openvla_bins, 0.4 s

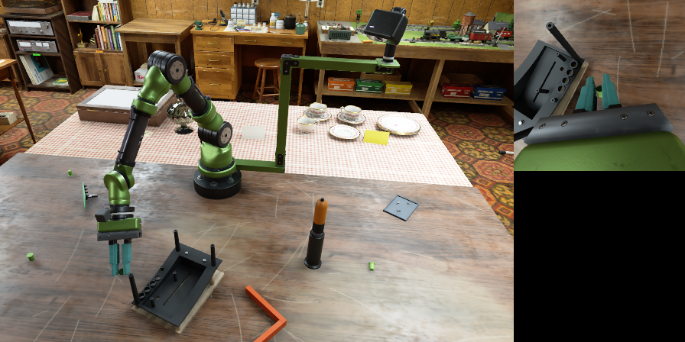R -331 241 877, 7 99 -13, -99 5 -13, 16. Camera 1515, 2 -84 -55

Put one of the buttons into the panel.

149 123 120 78 107 100 37
